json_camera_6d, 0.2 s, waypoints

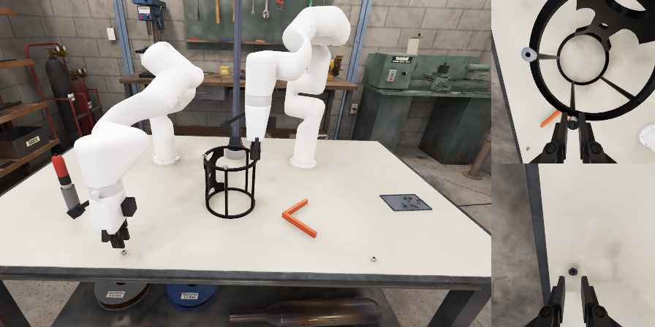R -335 195 670, -2 89 46, 1 -46 89, 22. L 30 -39 789, -3 88 47, 0 -47 88, 15. Camera 559, 3 -88 -46
{"right": {"position": [-0.335, 0.195, 0.670], "rotation": [-1.000, -0.024, -0.006, 0.006, -0.464, 0.886], "gripper": 0.022}, "left": {"position": [0.030, -0.039, 0.789], "rotation": [-0.999, -0.032, -0.012, 0.004, -0.467, 0.884], "gripper": 0.015}}

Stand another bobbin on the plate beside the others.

{"right": {"position": [-0.335, 0.195, 0.670], "rotation": [-1.000, -0.024, -0.006, 0.006, -0.464, 0.886], "gripper": 0.022}, "left": {"position": [0.030, -0.037, 0.790], "rotation": [-0.999, -0.032, -0.012, 0.004, -0.467, 0.884], "gripper": 0.000}}
